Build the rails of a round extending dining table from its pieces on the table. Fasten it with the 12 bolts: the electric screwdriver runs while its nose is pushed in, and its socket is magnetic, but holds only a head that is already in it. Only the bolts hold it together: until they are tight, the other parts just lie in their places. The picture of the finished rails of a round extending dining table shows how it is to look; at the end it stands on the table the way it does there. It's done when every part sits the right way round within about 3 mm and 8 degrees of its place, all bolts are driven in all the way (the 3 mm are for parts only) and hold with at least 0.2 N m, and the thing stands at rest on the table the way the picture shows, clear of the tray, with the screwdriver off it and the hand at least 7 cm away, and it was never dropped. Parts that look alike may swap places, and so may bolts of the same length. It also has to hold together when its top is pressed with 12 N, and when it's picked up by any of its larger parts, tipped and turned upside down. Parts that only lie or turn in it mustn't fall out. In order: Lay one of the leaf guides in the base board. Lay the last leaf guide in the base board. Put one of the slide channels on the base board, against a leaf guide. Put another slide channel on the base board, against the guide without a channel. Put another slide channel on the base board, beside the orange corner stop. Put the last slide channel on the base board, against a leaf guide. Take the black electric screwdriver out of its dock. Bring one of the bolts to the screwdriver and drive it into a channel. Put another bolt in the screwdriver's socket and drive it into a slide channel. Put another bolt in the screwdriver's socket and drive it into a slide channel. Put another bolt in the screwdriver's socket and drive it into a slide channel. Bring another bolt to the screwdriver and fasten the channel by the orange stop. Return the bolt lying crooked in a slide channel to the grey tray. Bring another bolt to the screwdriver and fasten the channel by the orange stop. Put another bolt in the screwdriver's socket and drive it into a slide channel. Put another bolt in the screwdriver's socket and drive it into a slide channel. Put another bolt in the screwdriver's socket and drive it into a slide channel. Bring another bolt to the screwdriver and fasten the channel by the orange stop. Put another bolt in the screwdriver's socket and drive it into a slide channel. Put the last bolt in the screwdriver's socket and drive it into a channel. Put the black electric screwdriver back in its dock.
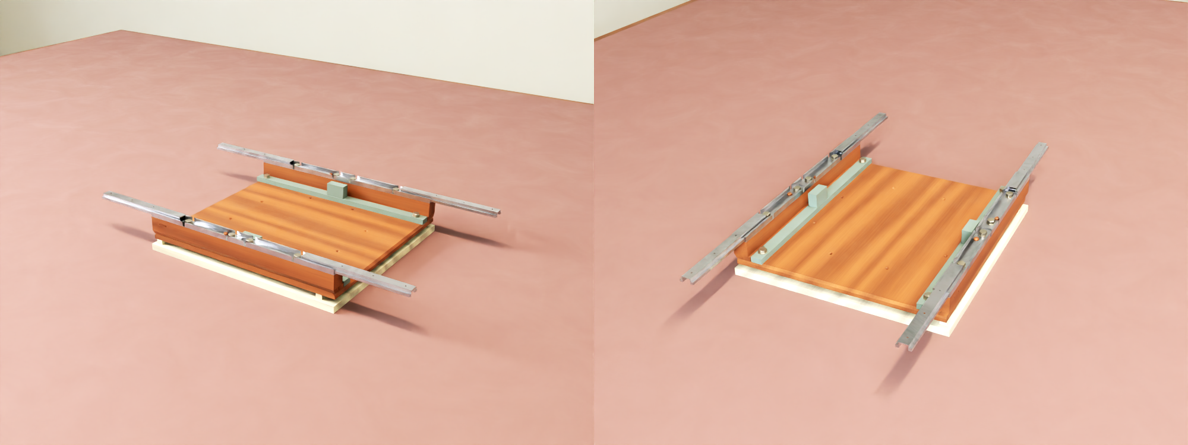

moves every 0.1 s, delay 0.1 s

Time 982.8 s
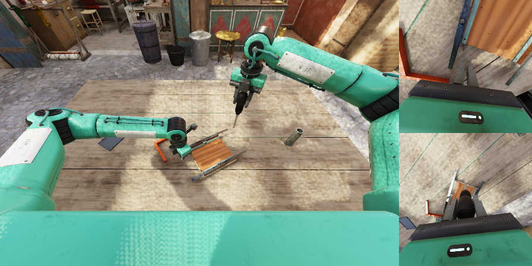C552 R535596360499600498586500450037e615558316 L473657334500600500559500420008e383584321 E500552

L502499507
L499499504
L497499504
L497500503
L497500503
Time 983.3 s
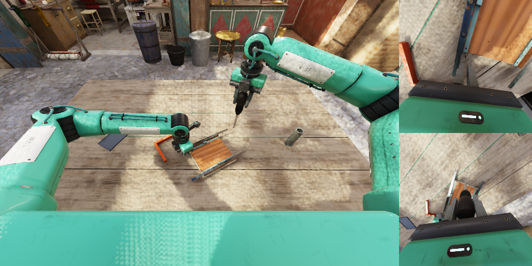C552 R535596360499600498586500450037e615558316 L474657338500600499555500417008e385583323 E500552

L497500504
L497500504
L497500504
L497500504
L498500503
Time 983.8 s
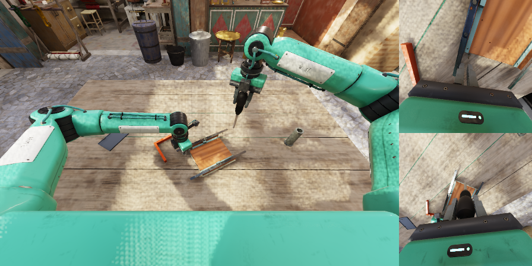C552 R535596361499600498586500450037e615558316 L473657340500600499555499417008e384583322 E500552

hold
L500500498
L502501495
L503502493
L504501493
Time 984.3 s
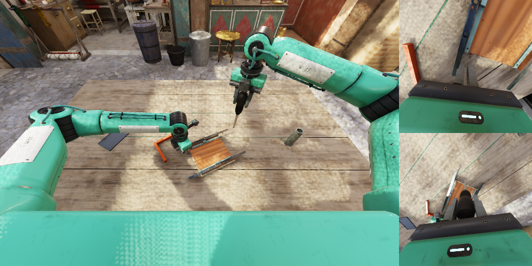C552 R535596360499600498586500450037e615558316 L473657340500600499555500417008e384583322 E500552

L502500495
L501499497
hold
hold
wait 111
L501502500
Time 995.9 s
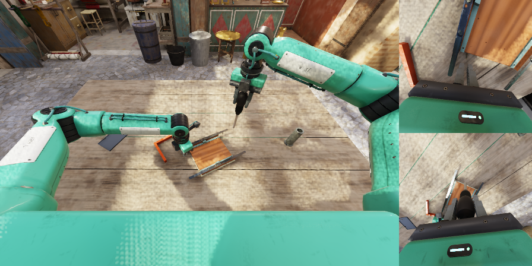C552 R535596360499600498586500450037e615558316 L474657339500600499555500417008e385583322 E500552

L503509502501499500500
L505513503
L504513502500499500500
L502510500
L500506499
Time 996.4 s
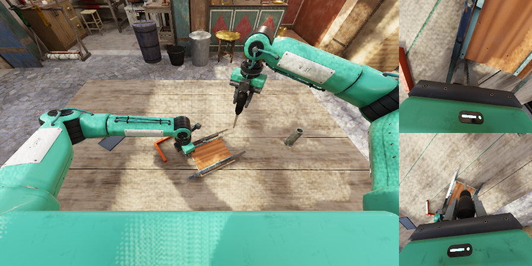C552 R535596360499600498586500450037e615558316 L476663340500600500556500417008e387586323 E500552

L500502499
L500500499500500500492
hold
hold
hold
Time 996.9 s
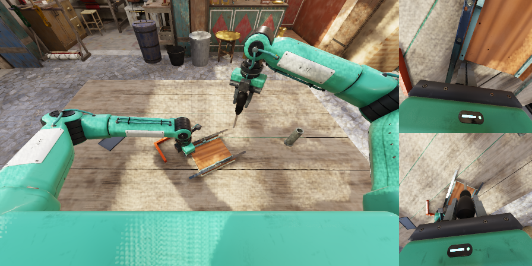C552 R535596360499600498586500450037e615558316 L476664340500600500556500417002e387587323 E500552

hold
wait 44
L500499499
L500491499
L499481498
L499472499
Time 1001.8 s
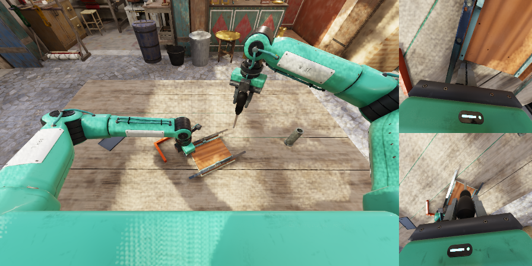C552 R535596360499600498586500450037e615558316 L476661340500600500556500417002e387585323 E500552

R498498498 L500468499501500500500
R491498496 L500471499506497498500
R482499494 L500477498512493496500
R471500491 L500486498519490494500
R462500490 L501493497525487491500
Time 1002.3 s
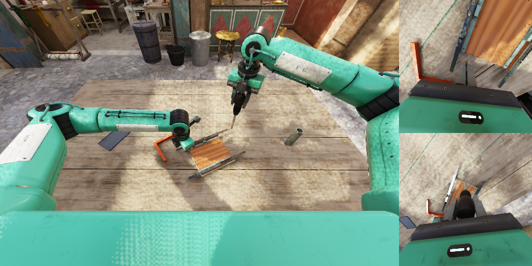C552 R530596359499600498586500450037e610559319 L476648340503599512562507422002e382580322 E500552

R458501489 L500497496527486488500
R457500488 L501496495528486486500
R457501488 L501495494528487485500
R457501488 L502494493527488484500
R457501488500501501500 L502493494527489482500
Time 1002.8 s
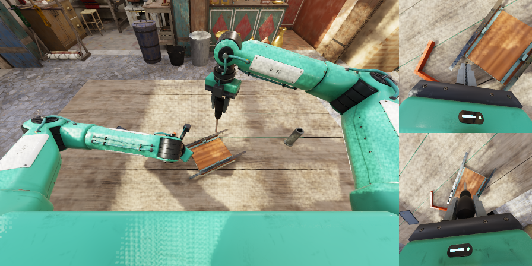C552 R511597355500600498586499450037e598559326 L477646338515583554580522445002e377589316 E500552

R456501488 L502492494527490481500
R457501488 L501492494527491480500
R459501488 L501492494526493480500
R467500490 L502493498524494481500
R476499494 L504495504521496483500
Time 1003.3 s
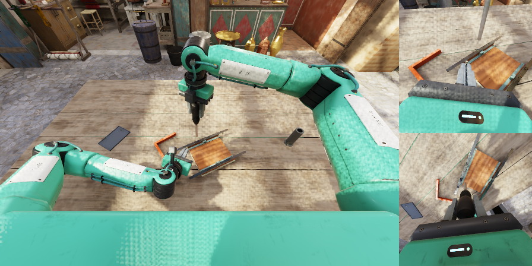C552 R488599349499600498586500449037e579559333 L478642335525542587594510469002e374607304 E500552

R488499497 L507499515514498489500e506508497
L508502524
L509502526502500499500
L507502520
L504500512
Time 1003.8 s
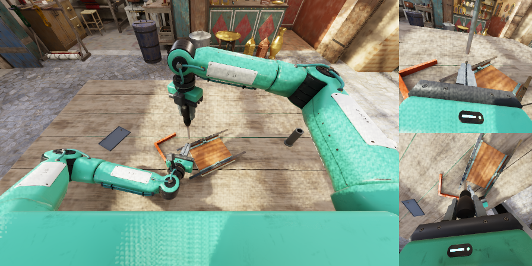C552 R482600348499600498586500449037e573559334 L481643343526518595596500473002e377612302 E500552

L501500506
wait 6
L501499499
hold
hold
hold
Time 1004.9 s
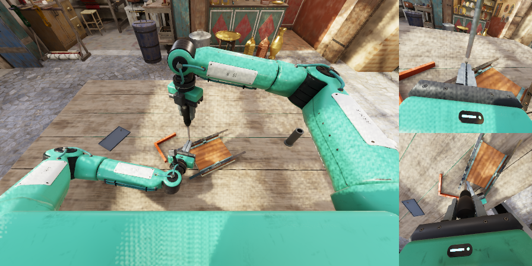C552 R482600348499600498586500449037e573559334 L482643347526518595596500473002e378611303 E500552

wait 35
L500496500
L500492500
L500491501
L500494501
L500497500
L500498498
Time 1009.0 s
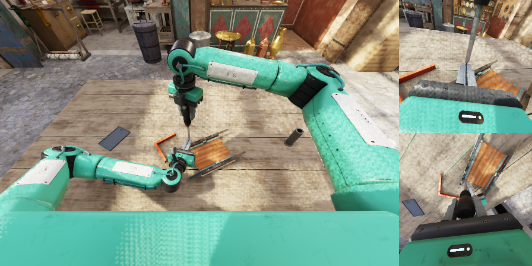C552 R482600348499600498586500449037e573559334 L481640348526518595596500473002e377610304 E500552

hold
L501498498
L502498499
L502498500501500500500
hold
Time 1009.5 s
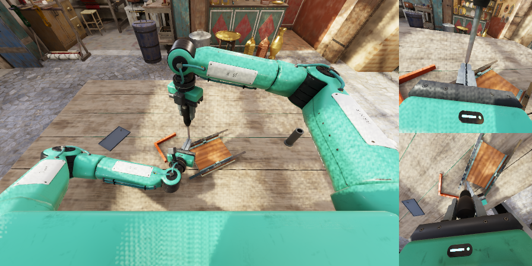C552 R482600348499600498586500449037e573559334 L482640348526518595596500473002e377610304 E500552

hold
L500498499
hold
hold
L501498499
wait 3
R501499498500493500500
R501499498500483500500
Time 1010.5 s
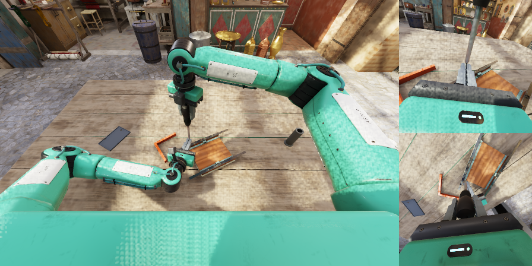C552 R482599348499600498586500449037e573559334 L482640348526518595596500473002e377610304 E500552

R501499499500476500500
R501499499500474500500
R501498499500474500500 L500500499
R501498498500474500500
R501498498500474500500
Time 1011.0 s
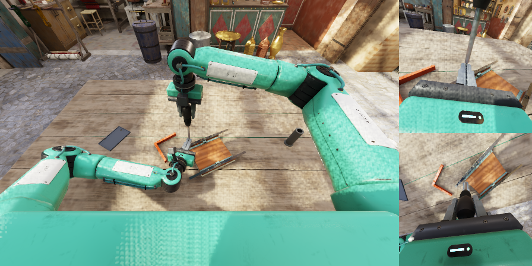C552 R482600348499600498600500491037e573559334 L482640348526518595596500473002e377610304 E500552

R501498499500474500500
R501498499499474499500
R501498499500474499500
R501498498500474500500
R502498499500474500500
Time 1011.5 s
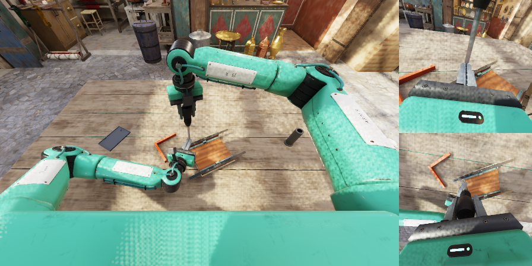C552 R482600348500600498594501534037e572559334 L482640348526518595596500473002e377610304 E500552

R502498499500481499500
R501498499500491499500
hold
hold
hold
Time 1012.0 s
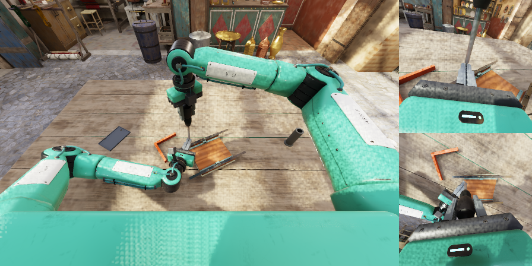C552 R482600348500600498581501558037e572559334 L482640348526518595596500473001e377610304 E500552

hold
hold
hold
hold
hold
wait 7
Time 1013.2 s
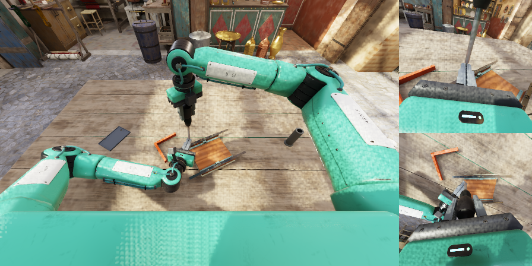C552 R482600348500600498582501558037e572559334 L482640348526518595596500473001e377610304 E500552

hold
hold
hold
hold
hold
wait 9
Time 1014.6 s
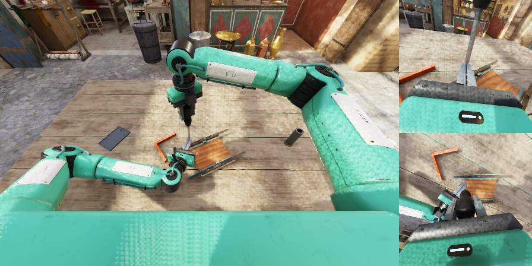C552 R482600348500600498582501558037e572559334 L482640348526518595596500473001e377610304 E500552

hold
hold
hold
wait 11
L501499499
L503499499
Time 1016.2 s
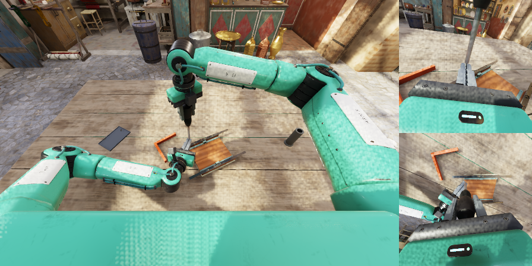C552 R482600348500600498582501558037e572559334 L482640348526518595596500473002e377610304 E500552

hold
L502499498
L501500498500500500514
R501498499 L501500499500500500509
hold
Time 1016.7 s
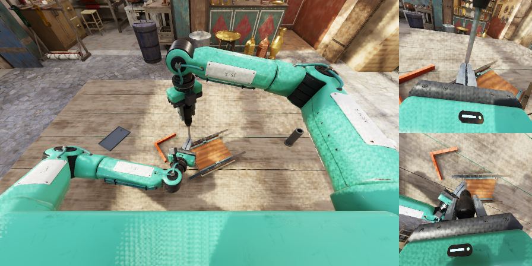C552 R482600348501600498582500558037e572559334 L482640348526518595596500474014e378611304 E500552

hold
hold
hold
L500498495
L497496486e497499499
L497498480496500501503
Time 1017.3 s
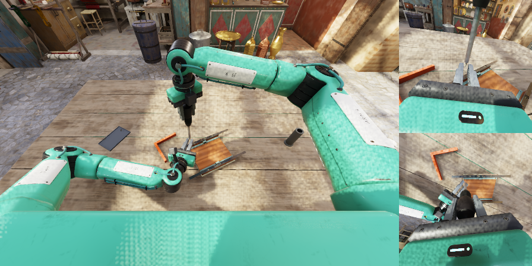C552 R482600348501600498582500558037e572559334 L482640347526518595596500473011e378611304 E500552

L504507481487500504500
R501501498 L514517486478500507494
R501510499 L522523491472500508500
R501521499 L525525494470500508487
R501529498 L522525496473500507500
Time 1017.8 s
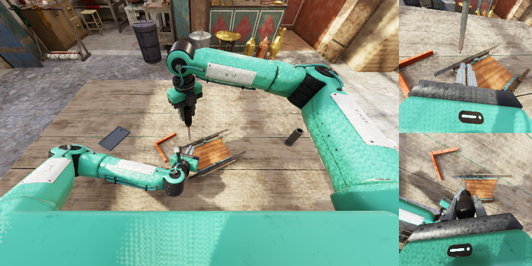C552 R482603348501600498582500558037e572561334 L487647339523550583596500473000e385612309 E500552

R501531498 L516524497479500505500
R501526498 L508521497488500503500
R501518498 L503518497
R500509498 L500513498
R500504499 L500508498
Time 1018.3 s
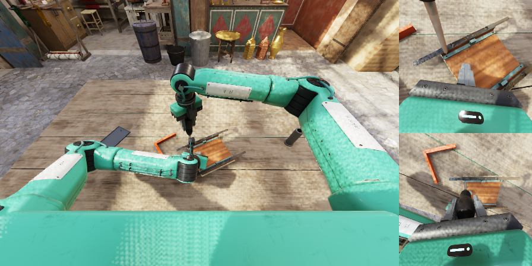C552 R482616347501600498582500558037e573567334 L493658338519571568596500473000e391613310 E500552

L500505499
hold
hold
hold
hold
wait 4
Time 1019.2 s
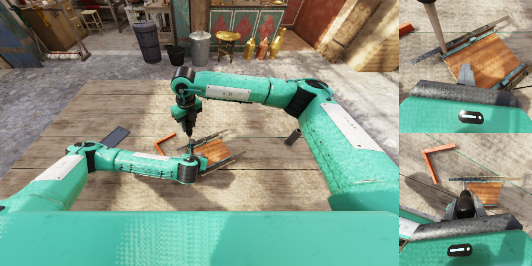C552 R482617348501600498582500558037e573568334 L493658339519570569596500473000e391614310 E500552

hold
hold
hold
hold
hold
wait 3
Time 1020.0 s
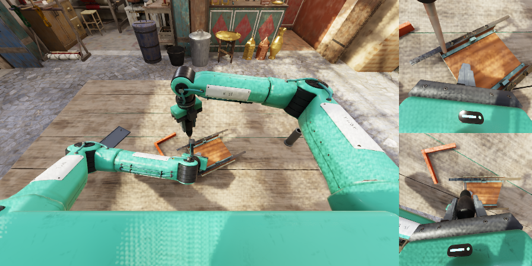C552 R482617348501600498582500558037e573568334 L493658339519570569596500473000e391614310 E500552

hold
hold
hold
hold
hold
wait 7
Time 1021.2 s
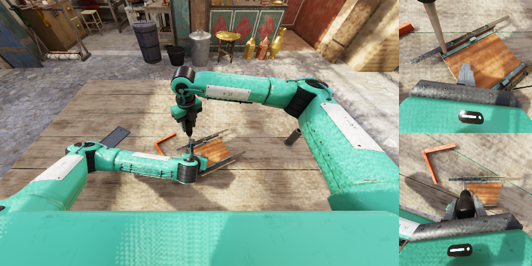C552 R482617348501600498582500558037e573568334 L493658339519570569596500473000e391614310 E500552

hold
hold
hold
hold
hold
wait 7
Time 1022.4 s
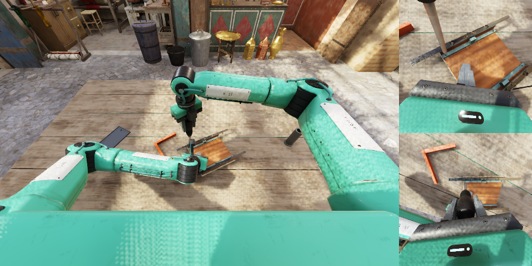C552 R482617348501600498582500558037e573568334 L493658339519570569596500473000e391614310 E500552

hold
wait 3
R500501500
R500505500
R499504500
hold
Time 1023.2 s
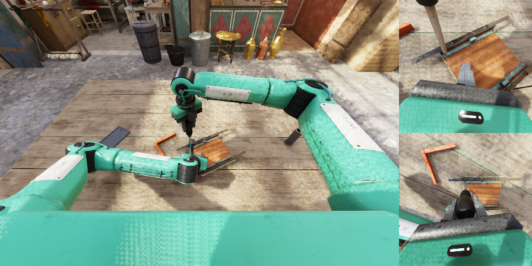C552 R482618348501600498582500558037e573569334 L493658339519570569596500473000e391614310 E500552

hold
R500499498
R500500498
hold
R501500499
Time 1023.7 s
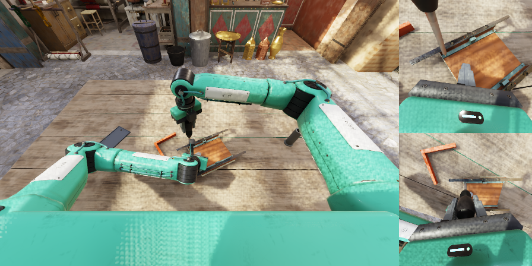C552 R482619348501600498582500558037e573569334 L493658339519570569596500473000e391614310 E500552

R502500500
R502500500
R501500501
R500501501
hold
